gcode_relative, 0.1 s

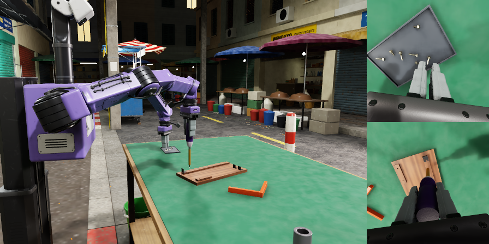R 543 123 962, 0 0 -100, -30 95 0, 32. L 491 578 799, 0 0 -100, -63 -78 0, 12. Base. Camera 268 -1093 1203, 20 97 -15, 98 -20 0

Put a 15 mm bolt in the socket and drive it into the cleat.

T1 G91 G1 X0.0 Y0.0 Z0.0 A0.0 B0.0 C0.0 S21.6
T2 G91 G1 X1.8 Y-1.1 Z-1.6
